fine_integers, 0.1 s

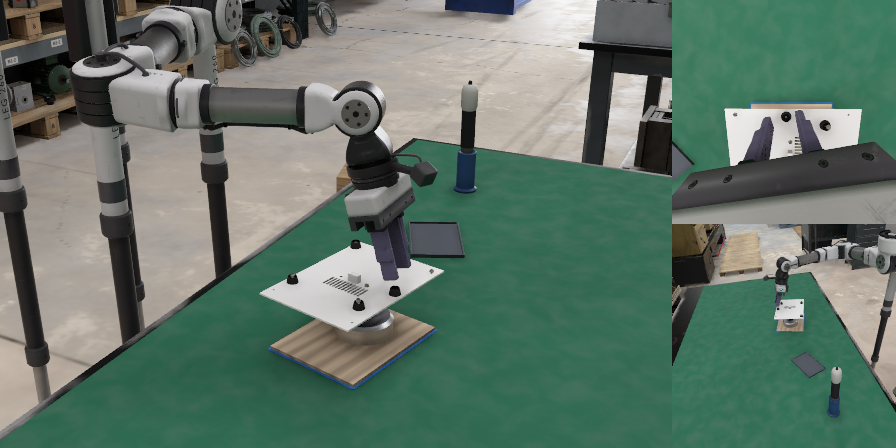R 728 -264 142, 26 0 -97, 0 -100 0, 32. Base. Camera 1153 -1236 670, -43 81 -40, 88 47 -1
72787,-26408,14195,-31137,76,-4053,3166,0,0,0

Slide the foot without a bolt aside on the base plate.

72878,-26450,13295,-31139,75,-4049,3166,0,0,0
